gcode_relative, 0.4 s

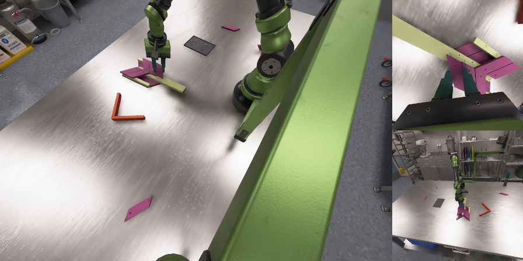R 429 94 803, 14 14 -98, 71 67 20, 27. Camera 11 450 1282, 21 -34 -92, -85 -52 0

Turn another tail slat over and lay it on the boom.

G91 G1 X-0.2 Y0.0 Z-3.4 A0.1 B-0.2 C-0.2 S40.8
